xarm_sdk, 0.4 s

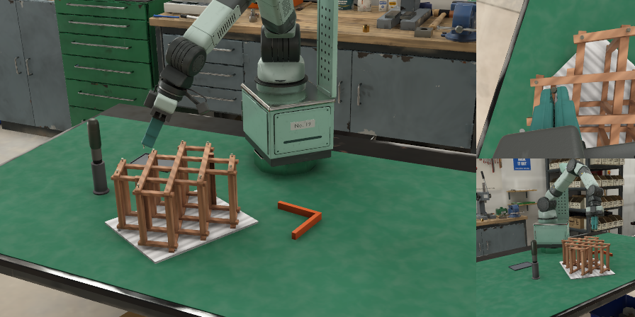R 479 327 273, 46 -3 -88, -27 -96 -11, 6. Camera 739 1894 896, -27 -88 -40, -95 31 -3
arm.set_servo_cartesian([479.3, 327.2, 273.1, -173.0, -26.9, -19.0])
arm.set_gripper_position(53)

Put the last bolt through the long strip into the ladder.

arm.set_servo_cartesian([451.0, 400.6, 230.6, -171.1, -32.5, -33.4])
arm.set_gripper_position(0)
